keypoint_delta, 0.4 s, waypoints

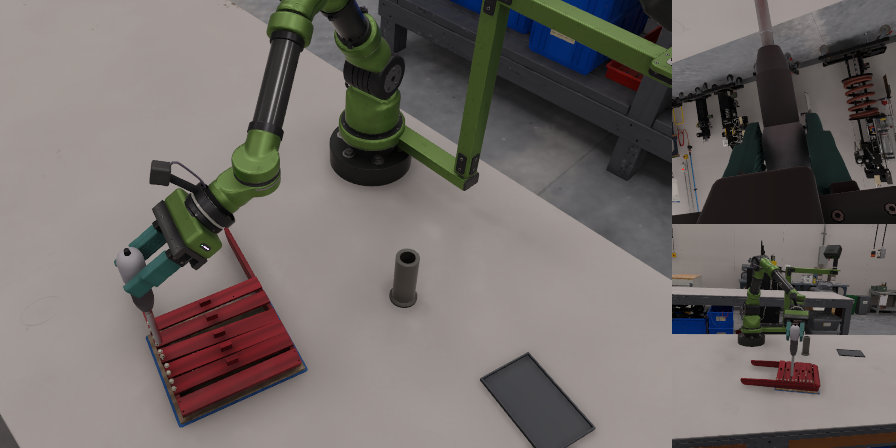R -273 685 552, -77 50 -40, 46 -1 -89, 38. Camera 910, 0 73 68, 100 0 0

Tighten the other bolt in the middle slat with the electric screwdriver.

R505505485517500467483501533
